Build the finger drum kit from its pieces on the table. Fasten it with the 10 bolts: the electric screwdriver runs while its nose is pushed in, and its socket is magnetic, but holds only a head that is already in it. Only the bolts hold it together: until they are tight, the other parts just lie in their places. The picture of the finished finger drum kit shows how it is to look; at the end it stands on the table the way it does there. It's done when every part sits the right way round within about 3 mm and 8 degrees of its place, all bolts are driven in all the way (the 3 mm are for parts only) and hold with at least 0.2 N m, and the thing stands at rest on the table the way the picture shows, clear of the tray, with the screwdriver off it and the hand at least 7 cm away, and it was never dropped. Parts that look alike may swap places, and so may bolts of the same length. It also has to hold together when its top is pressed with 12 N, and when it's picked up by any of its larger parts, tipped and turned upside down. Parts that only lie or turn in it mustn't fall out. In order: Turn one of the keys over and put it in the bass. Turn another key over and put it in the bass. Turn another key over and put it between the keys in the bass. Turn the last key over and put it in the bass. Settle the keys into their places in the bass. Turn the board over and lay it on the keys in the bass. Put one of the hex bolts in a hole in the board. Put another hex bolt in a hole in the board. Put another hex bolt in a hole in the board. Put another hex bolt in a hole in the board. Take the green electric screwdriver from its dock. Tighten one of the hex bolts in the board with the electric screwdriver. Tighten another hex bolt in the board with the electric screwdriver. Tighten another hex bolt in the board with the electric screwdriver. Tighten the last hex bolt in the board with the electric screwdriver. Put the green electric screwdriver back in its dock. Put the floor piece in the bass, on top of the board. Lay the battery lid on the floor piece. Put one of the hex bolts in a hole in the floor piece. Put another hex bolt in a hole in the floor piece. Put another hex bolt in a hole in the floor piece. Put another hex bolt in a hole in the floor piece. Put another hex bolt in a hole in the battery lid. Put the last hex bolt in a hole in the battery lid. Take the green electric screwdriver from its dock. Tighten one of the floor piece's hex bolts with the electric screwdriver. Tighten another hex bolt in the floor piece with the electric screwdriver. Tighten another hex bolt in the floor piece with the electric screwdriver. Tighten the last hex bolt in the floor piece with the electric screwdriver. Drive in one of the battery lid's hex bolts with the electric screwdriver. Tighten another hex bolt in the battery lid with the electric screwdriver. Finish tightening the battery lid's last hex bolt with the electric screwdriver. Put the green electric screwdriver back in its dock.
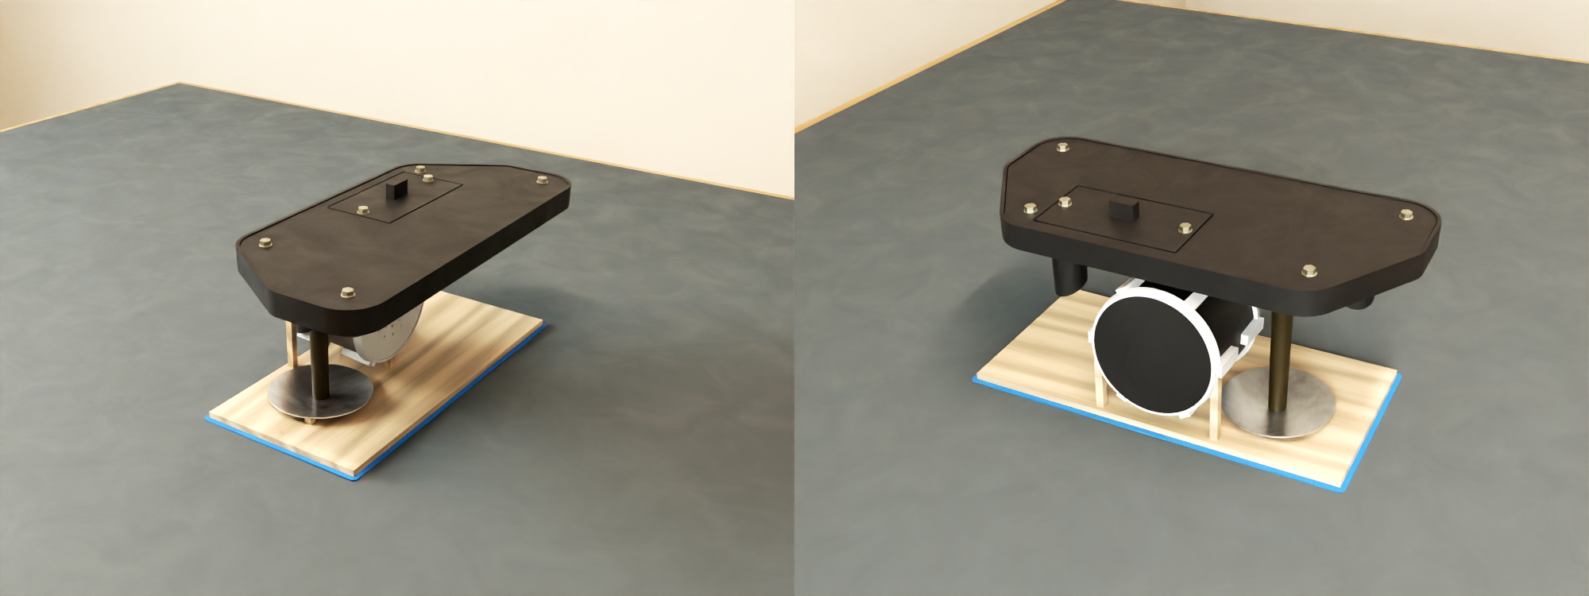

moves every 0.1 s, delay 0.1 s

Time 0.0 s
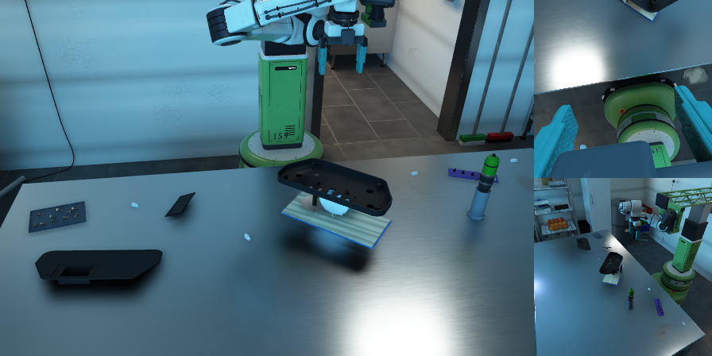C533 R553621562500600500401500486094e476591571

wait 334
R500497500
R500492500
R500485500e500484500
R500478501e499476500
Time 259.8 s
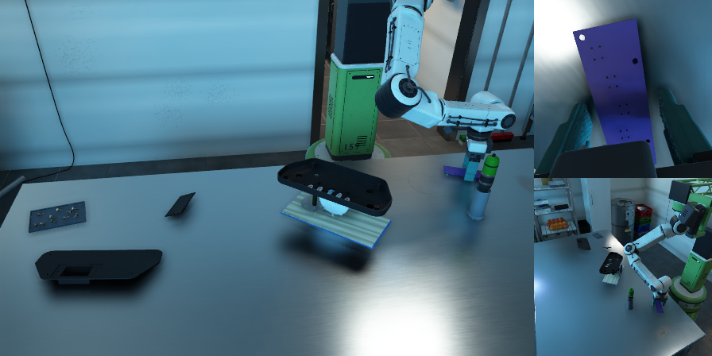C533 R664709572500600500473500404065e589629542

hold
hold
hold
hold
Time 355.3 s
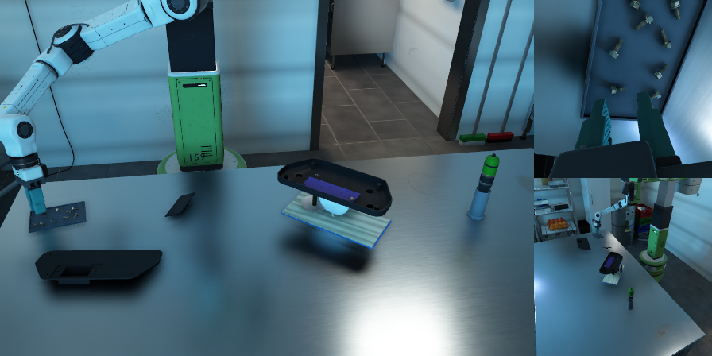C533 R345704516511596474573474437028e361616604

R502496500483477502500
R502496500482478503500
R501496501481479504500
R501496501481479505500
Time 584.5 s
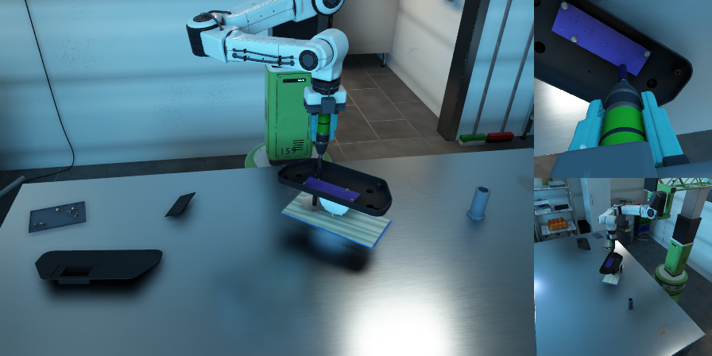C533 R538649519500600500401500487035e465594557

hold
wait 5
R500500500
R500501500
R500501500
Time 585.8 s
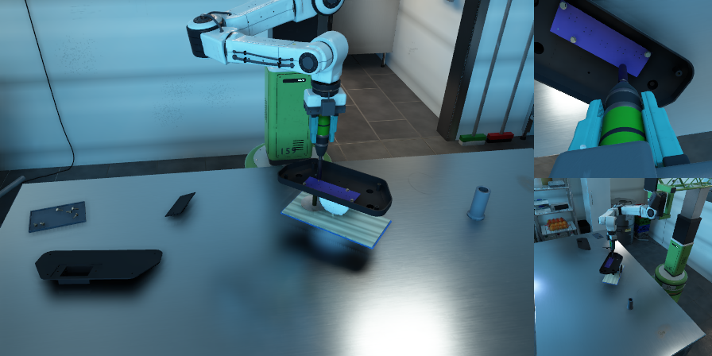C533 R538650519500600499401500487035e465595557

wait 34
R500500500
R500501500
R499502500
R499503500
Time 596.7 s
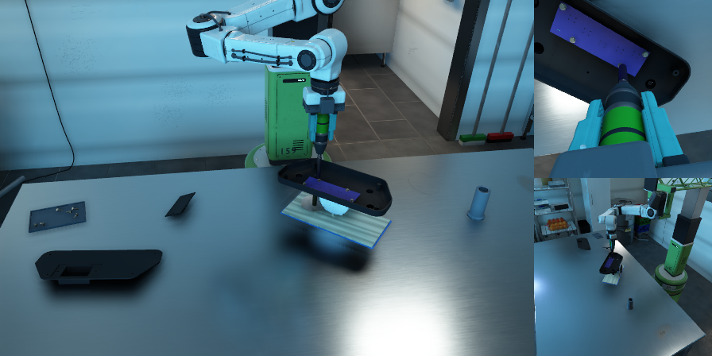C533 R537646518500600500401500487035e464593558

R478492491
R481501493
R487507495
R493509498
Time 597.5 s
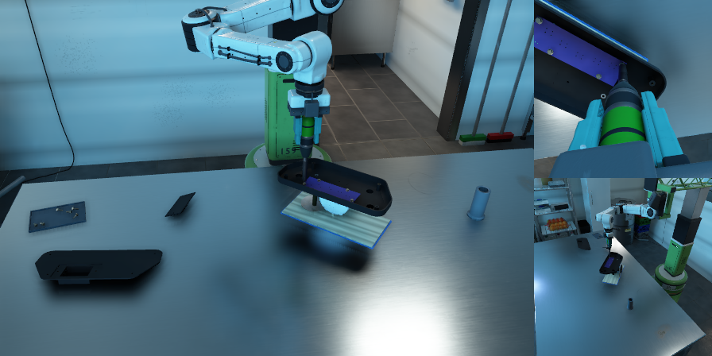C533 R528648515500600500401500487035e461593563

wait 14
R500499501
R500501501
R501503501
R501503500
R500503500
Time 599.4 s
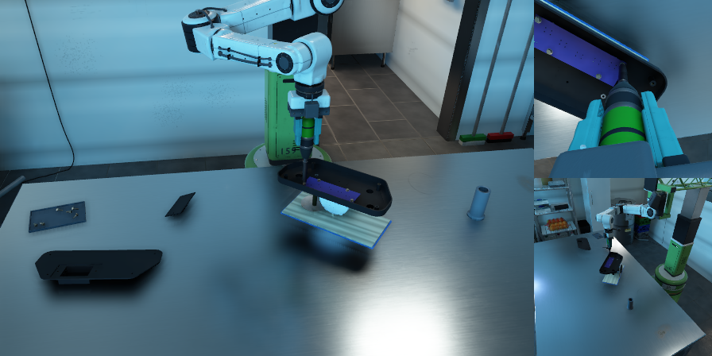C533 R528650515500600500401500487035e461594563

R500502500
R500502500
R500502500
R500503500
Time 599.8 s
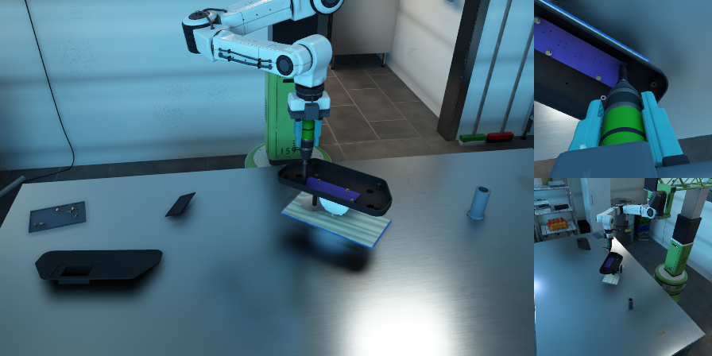C533 R528651515500600500401500487035e461594564

R500504500
R500504500
R500504500
R500504500
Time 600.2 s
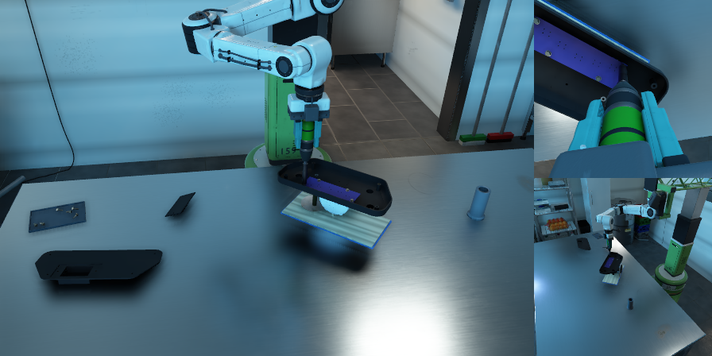C533 R528651515500600499401500487035e461595564

R500505500
hold
R500504500
hold
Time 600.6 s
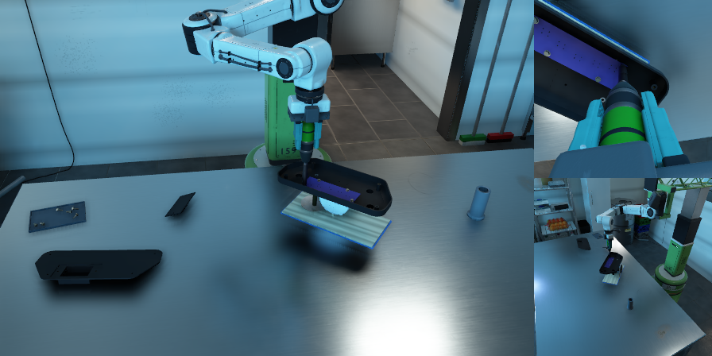C533 R528652515500600500401500487035e461595564

hold
hold
hold
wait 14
R500500501
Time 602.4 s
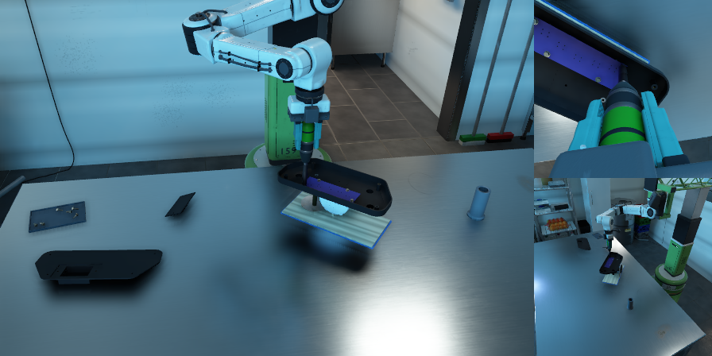C533 R528652515500600500401500487035e461595564

R500494501e500501500
R504488501
R512481501
R524476501
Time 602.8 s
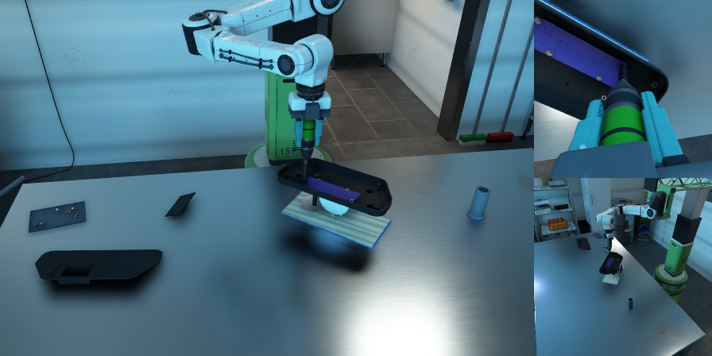C533 R532646515500600500401500487035e462594562

R536478501
R546482502
R552487503
R554491503e537499459
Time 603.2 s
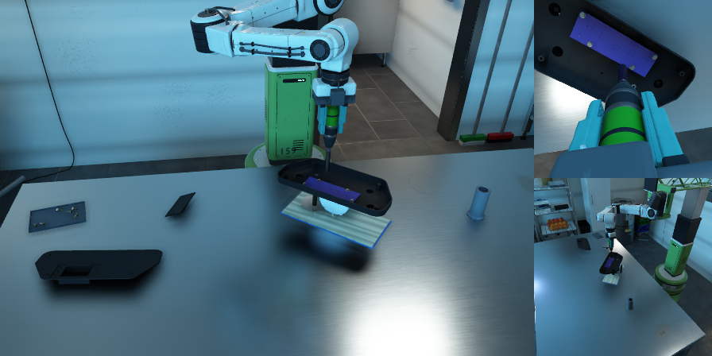C533 R551640516500600500401500487035e472589547

R555493503
R556495503
R556496502
R556497502
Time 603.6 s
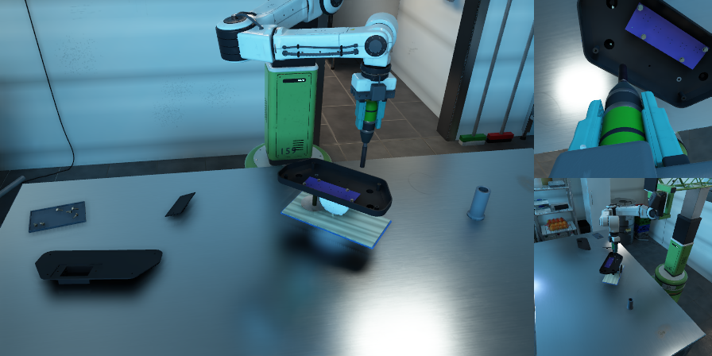C533 R572639517500600500401500487035e491589530

R555498501e551501472
R555501502
R555503503
R555505503
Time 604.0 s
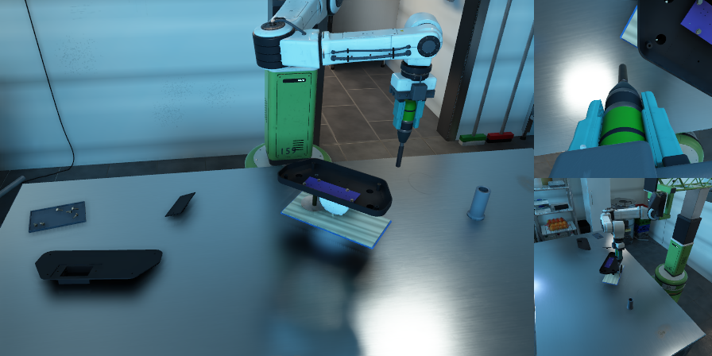C533 R596639518500600500401500487035e514589520

R555506502
R555508502
R554509503e553506495
R554510503
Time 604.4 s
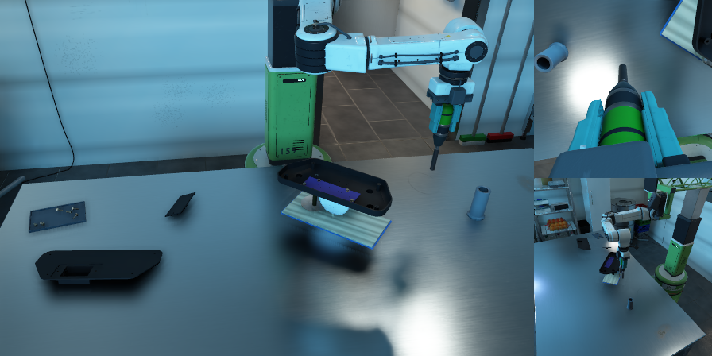C533 R619643519500600500401500487035e537590516

R554510502
R553510502
R550510502
R544510501
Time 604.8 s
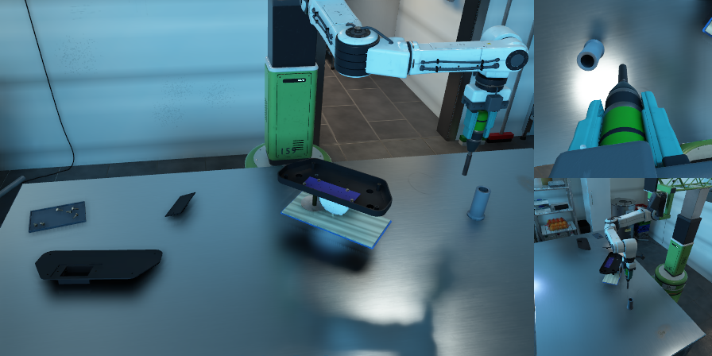C533 R644648520500600500401500487035e559591517

R536509500
R525509500
R513510500
R504509500
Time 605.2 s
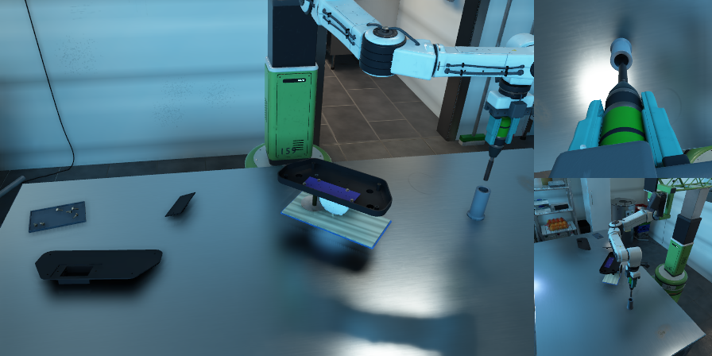C533 R653652520500600500401500487035e570592521

hold
hold
hold
hold
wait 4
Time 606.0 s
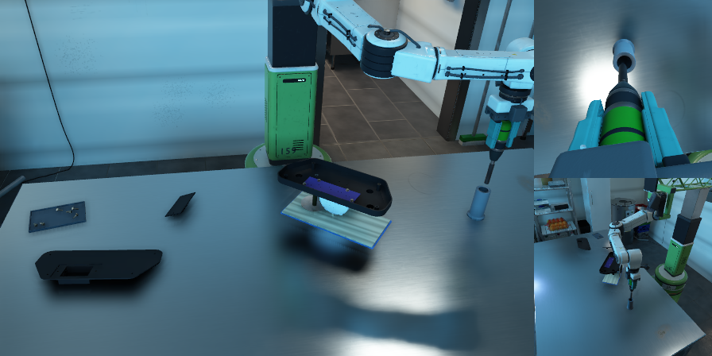C533 R653654520500600500401500487035e570593521

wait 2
R500501500
R499506500
R498512500
R498518500
R499522500
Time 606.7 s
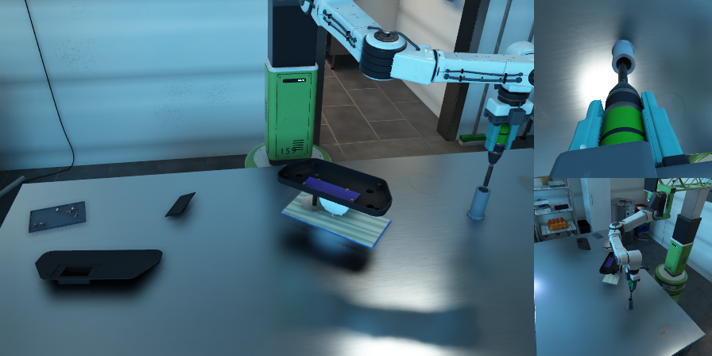C533 R653658520500600500401500487035e570595521

R499524500
R500524500e501517505
R500524500
R500524500
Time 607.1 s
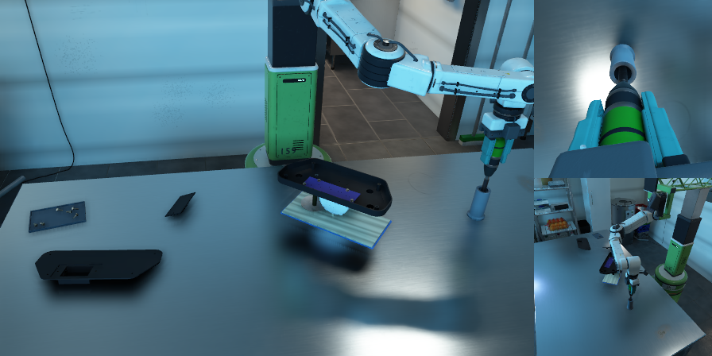C533 R652668520500600500401500487035e570602523

R500520500
R500515500
R499510501
R500507501
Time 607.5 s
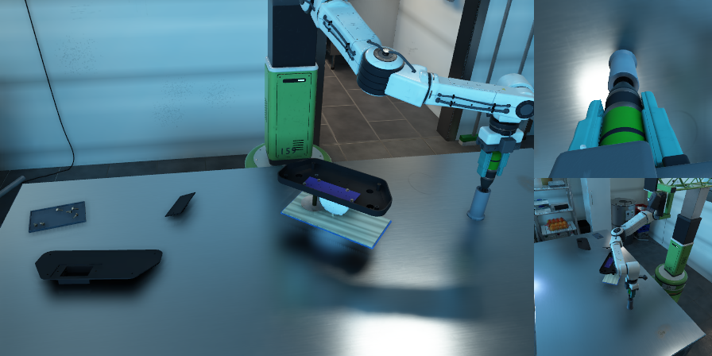C533 R652677520500600500401500487035e571606524

R500506500
R500505500
hold
hold
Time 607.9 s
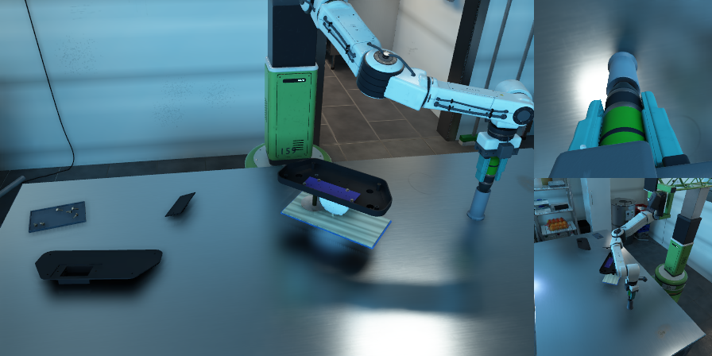C533 R652680520500600500401500487035e571607524

hold
hold
hold
R500500501500500500521
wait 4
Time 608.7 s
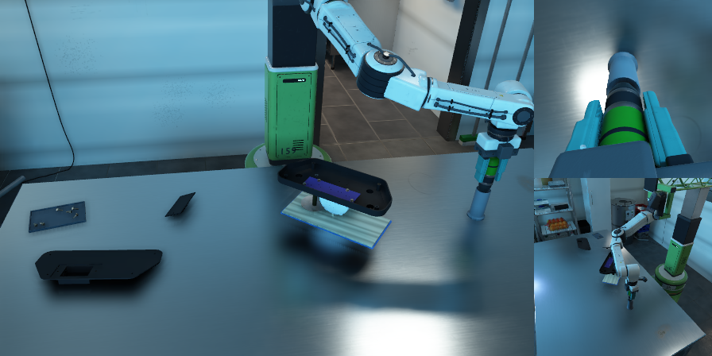C533 R652680520500600500401500487048e571607525

hold
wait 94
R500498500
R500493500
R499486500
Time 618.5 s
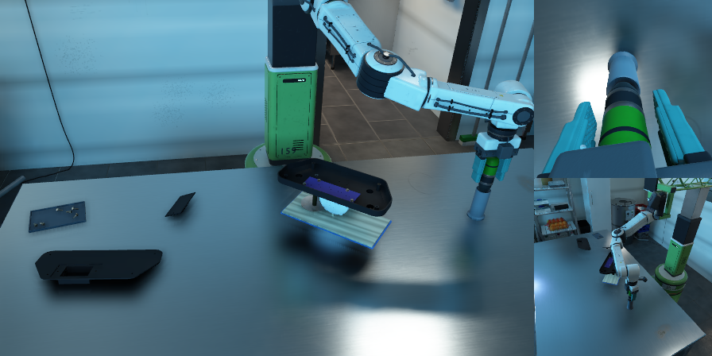C533 R652679520500600500401500487056e571606524

R499477500
R500469500
R500461500
R496457499500501500496
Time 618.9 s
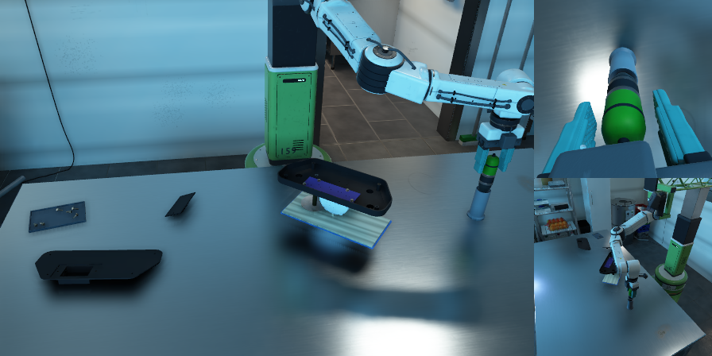C533 R652669520500600500401500487056e570600522

R485462496500503500500
R473473493500505500491
R460486489499507500500
R452495487499509500486e453502492
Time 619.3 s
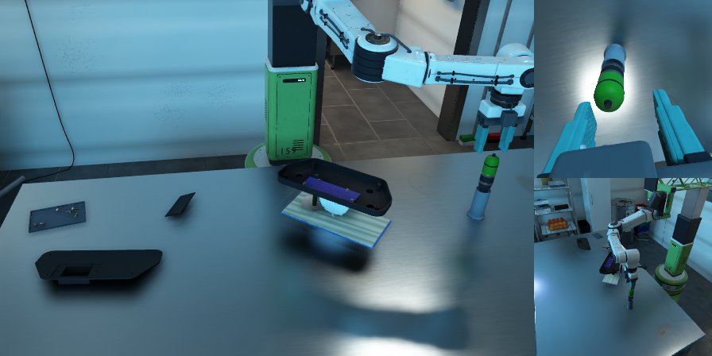C533 R642655517501600499400501494056e559594518

R447501486499511500500
R447503486498512500483
R447504487498512500500
R447504487499513500494e450505504
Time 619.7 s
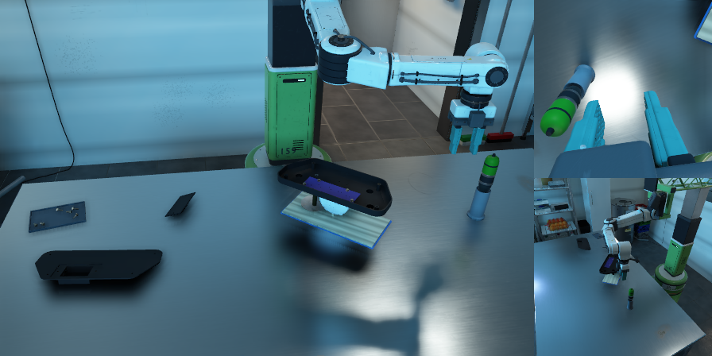C533 R620655511501600496401502511037e536595517

R447504486499514500500
R447504485498514500495
R447504485498514500500
R447505486499514500494e452505517
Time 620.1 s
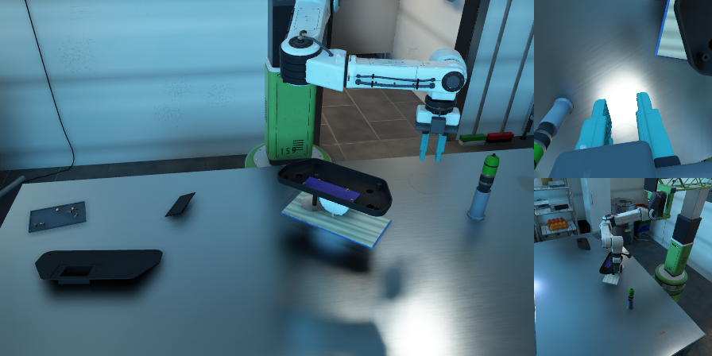C533 R600657506501600493404503528026e515597521

R447505487498514499500
R447506487498515499495
R447507486498515499500
R448507486498515499495e460506525
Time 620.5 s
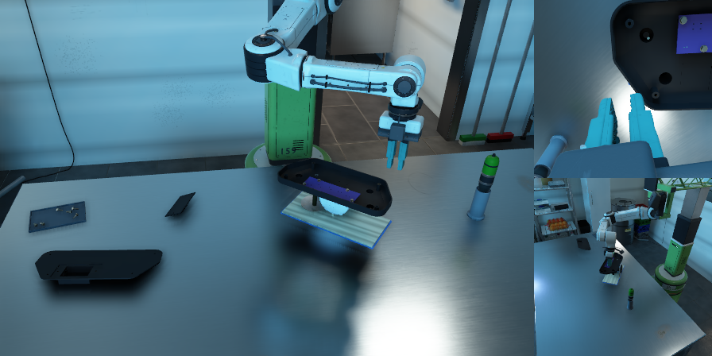C533 R575660499501600490414506550015e495598530

R448507487498516499500
R448508487498516498500
R448508486498515498500
R448509486498515498500
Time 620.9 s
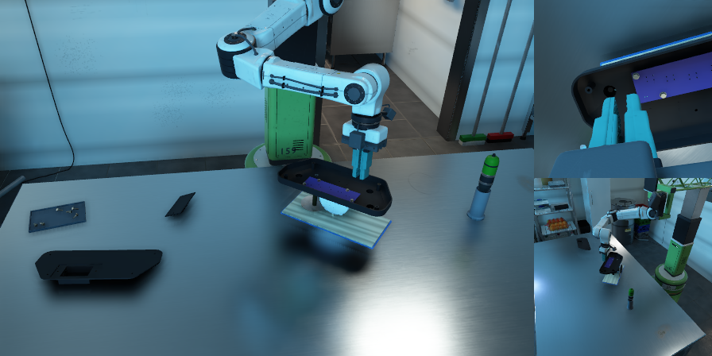C533 R552663493501599487428510569009e480601542

R449509486498515498500e475507529
R449509486498515498500
R449510486497515498500
R448511486497515498500
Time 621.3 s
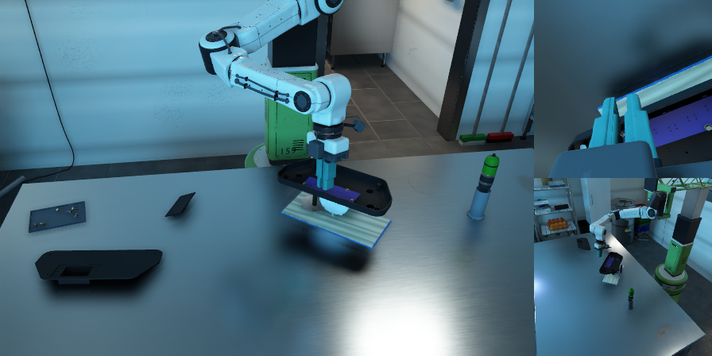C533 R533667488501599484443513581009e470603553

R448511486498514498500e486509523
R448511486498514498500
R449511487498514498500
R449511487498513498500
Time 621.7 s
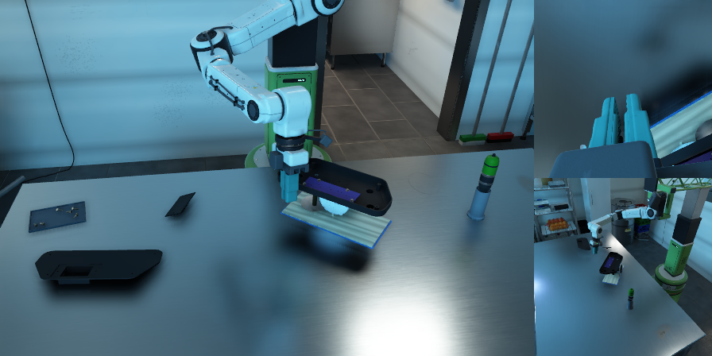C533 R508672481500598481464518592009e465606562

R449512486498512498500
R449512486498512497500
R449512487498512497500e500509508
R450512487498511498500
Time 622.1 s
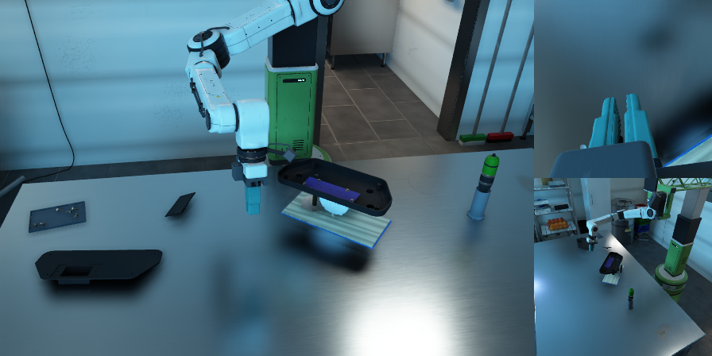C533 R489677476501598479479521596009e464609567

R454512488498510499500
R458512490498509499500
R464509491499507499500
R471507492499505499500
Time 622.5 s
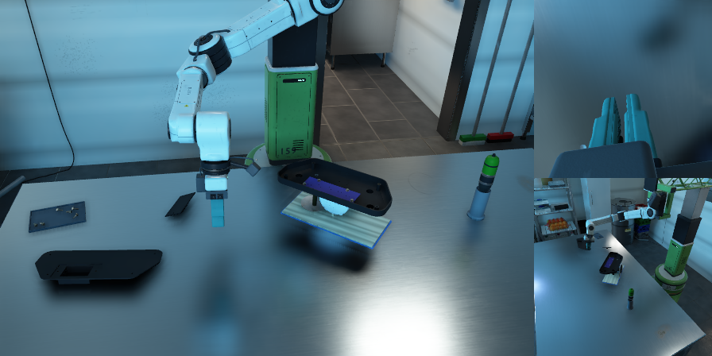C533 R470682471501597477494523597009e465611566

R480506495499503499500
R488506497499502500500
R495503498
hold
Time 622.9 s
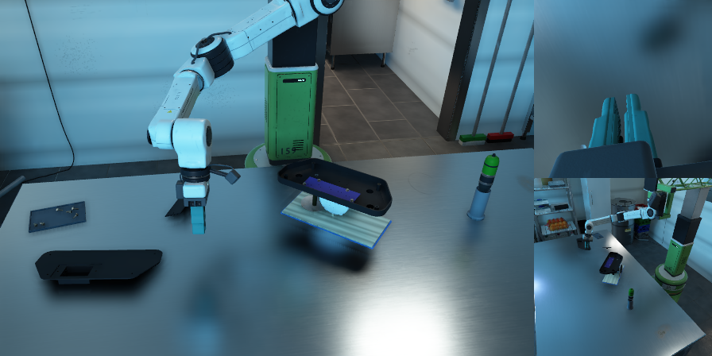C533 R463685469501597476498524597009e467612564

hold
hold
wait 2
B500495500
B500487500
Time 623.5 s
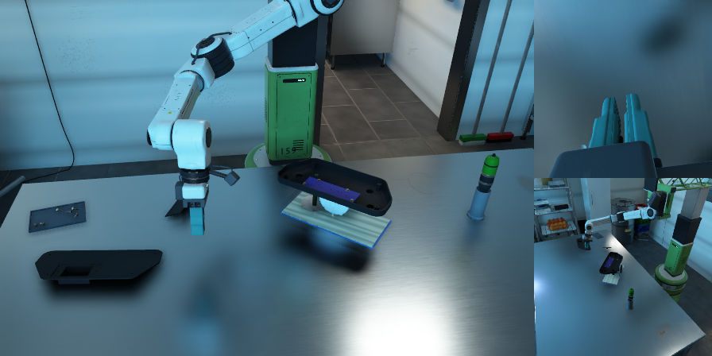C533 R461685469500597476498524597009e466612564

B500479500
B500471500
B500463500
B500457500
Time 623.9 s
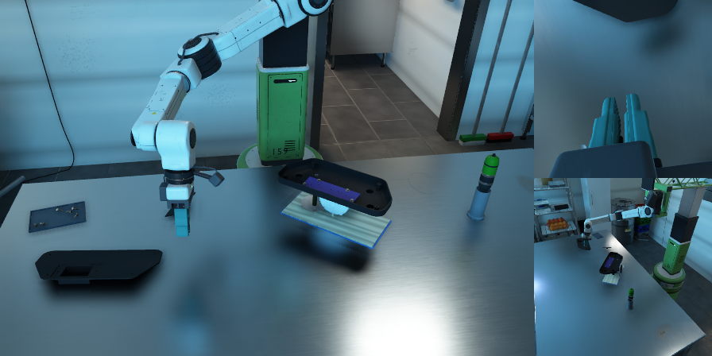C533 R449685467500597476498524597009e453612562

B500452500
B500448500
B500446500
B500446500
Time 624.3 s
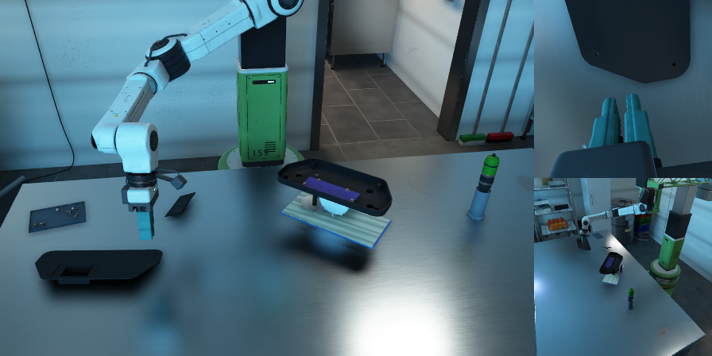C533 R427685464500597476498524597009e431612559

B500447500
B500450500
B500455500
B500460500
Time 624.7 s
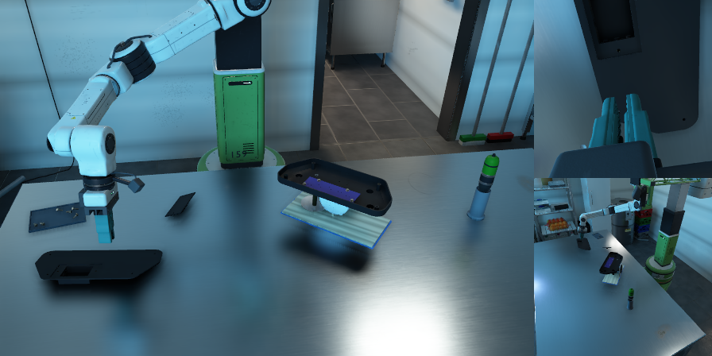C533 R406685461500597476498524597009e410612556

B500467500
B500475500
B500484500
B500493500
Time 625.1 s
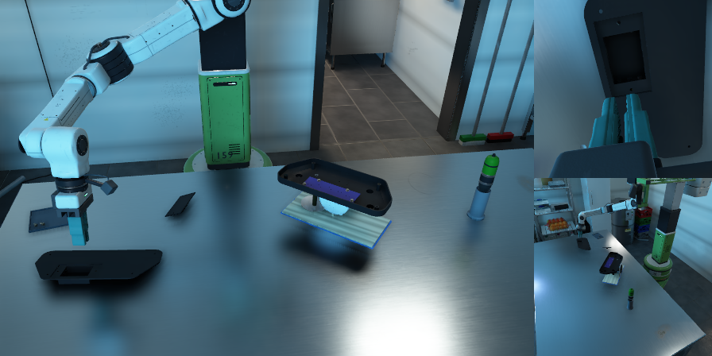C533 R395685460500597476498524597009e399612555

hold
hold
hold
hold
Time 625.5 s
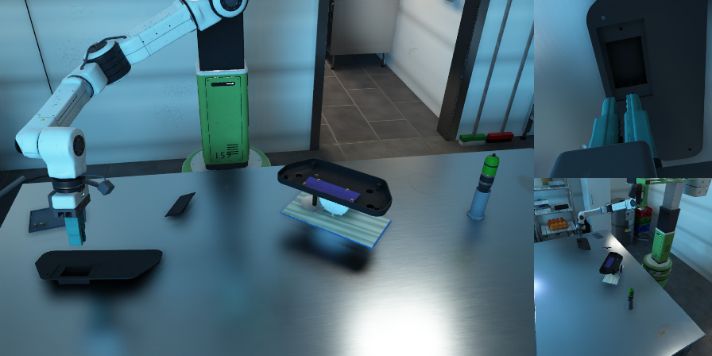C533 R394685460500597476498524597009e398612555

hold
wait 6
R500503500
R500508501
R501514502
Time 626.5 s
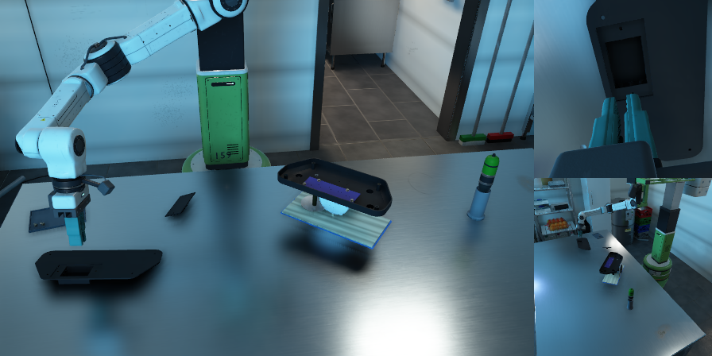C533 R394686460500597476498524597009e399612555

R501518502
R501519501
R500515501
R500509501
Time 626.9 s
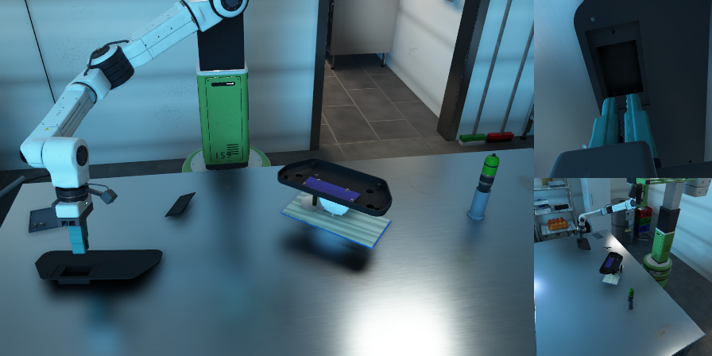C533 R395693460500597476498524597009e401616554

R500503500
hold
hold
hold
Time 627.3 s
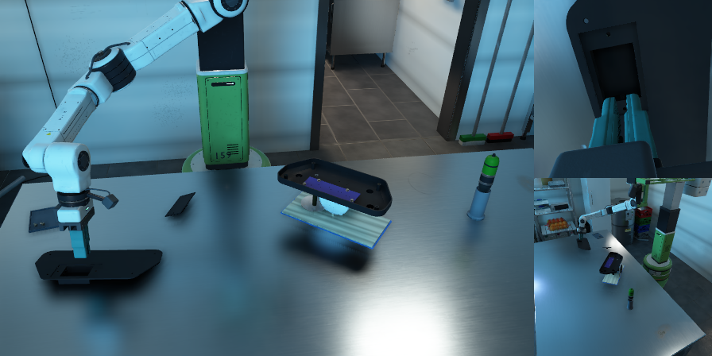C533 R395695460500597476498524597009e401616554

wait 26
R500501500
R499506498
R498511496
R498516494
R497517494
